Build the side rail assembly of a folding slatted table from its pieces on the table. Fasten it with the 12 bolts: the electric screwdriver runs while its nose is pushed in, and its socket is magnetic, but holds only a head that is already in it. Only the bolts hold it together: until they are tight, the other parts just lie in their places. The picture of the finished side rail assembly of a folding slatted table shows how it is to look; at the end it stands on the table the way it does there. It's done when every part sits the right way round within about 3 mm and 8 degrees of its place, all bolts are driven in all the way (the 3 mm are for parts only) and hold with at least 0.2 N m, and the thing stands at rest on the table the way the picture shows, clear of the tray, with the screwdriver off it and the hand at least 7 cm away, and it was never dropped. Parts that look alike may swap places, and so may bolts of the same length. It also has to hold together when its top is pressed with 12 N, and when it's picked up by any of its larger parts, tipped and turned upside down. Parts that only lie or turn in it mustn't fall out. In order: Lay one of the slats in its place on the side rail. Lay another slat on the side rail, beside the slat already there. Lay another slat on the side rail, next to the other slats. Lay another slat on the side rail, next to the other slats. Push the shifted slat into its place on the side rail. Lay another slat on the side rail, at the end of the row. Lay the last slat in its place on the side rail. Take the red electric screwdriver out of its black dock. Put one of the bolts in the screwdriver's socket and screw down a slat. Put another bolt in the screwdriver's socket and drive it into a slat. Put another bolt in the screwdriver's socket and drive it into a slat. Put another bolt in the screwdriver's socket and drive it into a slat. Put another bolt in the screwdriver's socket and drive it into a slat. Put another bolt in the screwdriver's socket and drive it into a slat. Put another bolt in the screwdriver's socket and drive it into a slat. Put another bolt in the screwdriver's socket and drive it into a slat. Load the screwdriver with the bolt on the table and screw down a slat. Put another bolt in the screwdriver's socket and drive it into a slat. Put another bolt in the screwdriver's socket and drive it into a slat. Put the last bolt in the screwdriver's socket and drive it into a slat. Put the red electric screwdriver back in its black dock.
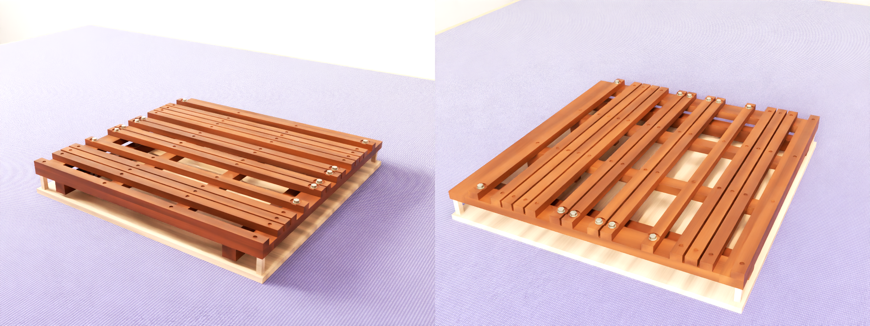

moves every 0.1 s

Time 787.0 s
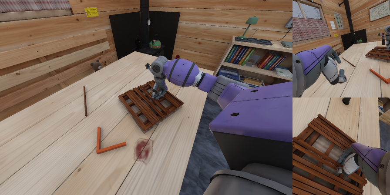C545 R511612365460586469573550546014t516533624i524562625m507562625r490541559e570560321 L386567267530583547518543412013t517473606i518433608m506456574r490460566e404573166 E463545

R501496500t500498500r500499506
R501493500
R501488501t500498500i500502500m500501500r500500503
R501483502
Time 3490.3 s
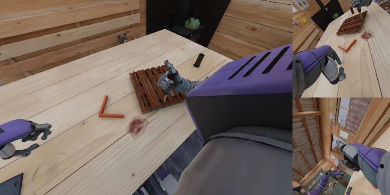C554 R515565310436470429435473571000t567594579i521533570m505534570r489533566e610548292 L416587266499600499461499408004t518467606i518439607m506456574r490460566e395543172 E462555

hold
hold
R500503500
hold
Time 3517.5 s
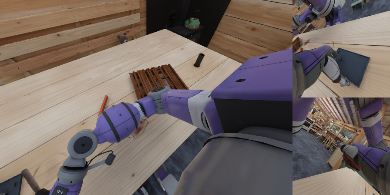C554 R450599214487581443484441421000t567594580i521533569m505534569r489532566e516582305 L364617230487599500401487509052t515499625i514407625m506456574r490460566e394551183 E462555

L495501495i501502501
L496501495
L497501494
L498501493
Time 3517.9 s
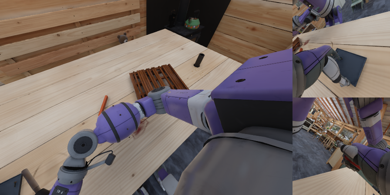C554 R450599214487581443484441421000t567594580i521533569m505534569r489532566e516582305 L363616228487599500401487509052t515499625i515407626m506456574r490460566e394551183 E462555

L499501493i501502500
L500501493
L501501493
L501500494
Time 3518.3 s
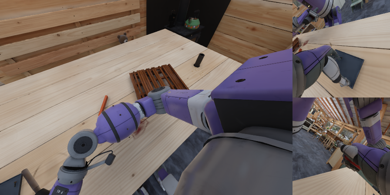C554 R450599214487581443484441421000t567594580i521533569m505534569r489532566e517582305 L363616225486599500401486509051t515499625i515409626m506456574r490460566e394550181 E462555

L502500494
L502500495i501499500
L502496498
L501491500t500499500i500501499
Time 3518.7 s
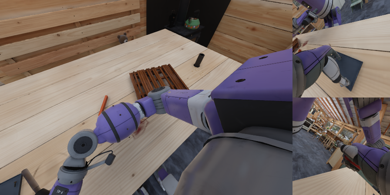C554 R450599214487581443484441421000t567594580i521533569m505534569r489532566e517582305 L364615223486599500401486509051t515499625i516409626m506456574r490460566e395549178 E462555

L502489501500500499500t500496497i499507490
L505490501500500497500t500491491i500512483
L508494500500500496500t500488484i500511484
L510498500500500495500t500490485i501510491
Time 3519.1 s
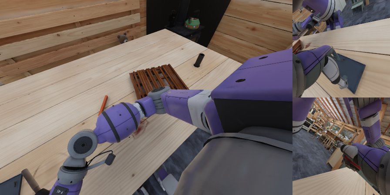C554 R450599214487581443484441421000t567594580i521533569m505534569r489532566e517582305 L366612223490600500401490509033t516487613i516423609m506456574r490460566e394548177 E462555

L511500500499500495500t501489490i501510497
L511500501499500495500t501489496i501511500
L512500501500500494500t502490499i501505500
L512500501500500494500t501491499i500505500
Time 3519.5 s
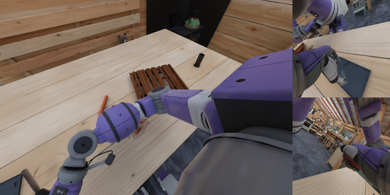C554 R450599214487581443484441421000t567594580i521533569m505534569r489532566e517582305 L372612224498600500400498509015t517475607i517433608m506456574r490460566e395549177 E462555

L512500501500500495500t501494500i501504500
L512500501499500495500t500501500i501503499
L511500501499500495500t500498498i502510496m500500498r500499498
L509500501500500496500t501488494i503518491m500500497r500500497
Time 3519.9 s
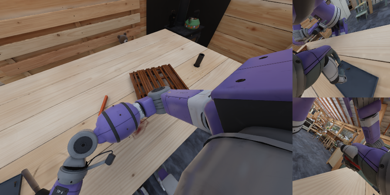C554 R450599214487581443484441421000t567594580i521533569m505534569r489532566e517582305 L377612224505600499401505509008t517471606i519440606m506456573r490460565e395550177 E462555

L505500500500500497500t502479490i504522488m500500497
Lt502481491i503517491m500500497r500500497
Lt501487495i501509497m500500497r500500497
Lt501491497i501507498m500500497
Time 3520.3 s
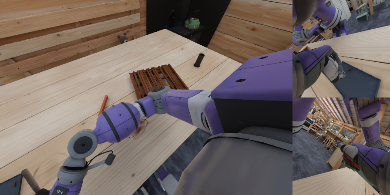C554 R450599214487581443484441421000t567594580i521533569m505534569r489532566e517582305 L378612224507600499401507509000t518460603i520450604m506456569r490460561e395550177 E462555

Lt499504503i498491504m500501504r500500504
Lm500501504
Lm500501504
Lm500499502
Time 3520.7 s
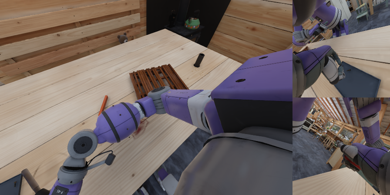C554 R450599214487581443484441421000t567594580i521533569m505534569r489532566e517582305 L378612224507600499401507509001t517465606i518441607m506457573r490460566e395550177 E462555

hold
Li500500501
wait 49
L500505499
L499511498
L499516498
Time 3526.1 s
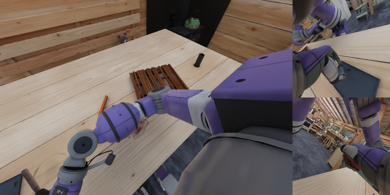C554 R450599214487581443484441421000t567594580i521533569m505534569r489532566e516582305 L377614224507600499401507509001t517465606i518441608m506457574r490460566e395551178 E462555

L499517498
L500515498
L500512498
L500509499
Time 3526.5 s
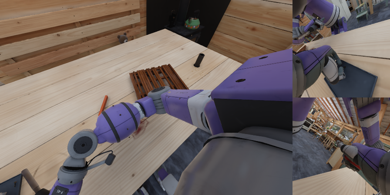C554 R450599214487581443484441421000t567594580i521533569m505534569r489532566e517582305 L377620223507600499401507509001t517465606i518441608m506457574r490460566e396554179 E462555

L500508500e499500502
L500506501
L500505500
L500504500t501500501
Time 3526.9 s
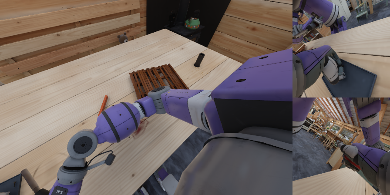C554 R450599214487581443484441421000t567594580i521533569m505534569r489532566e516582305 L377622223507600499401507509001t517465605i518441608m506457574r490460566e396554180 E462555

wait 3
Lt501501502
hold
hold
Lt500501503
Lt500502503i499500501
Lt500502501
Lt500499500i500503499r500500499
Lt501496498i501505497m500500497r500500497
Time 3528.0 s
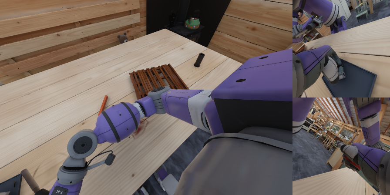C554 R450599214487581443484441421000t567594580i521533569m505534569r489532566e516582305 L377623223507600499401507509000t517464605i518443607m506457574r490460565e395554180 E462555

Lt501495498i501506497
Lm500500497r500500497
Lt500498500m500500497r500500497
Li500502500m500500497
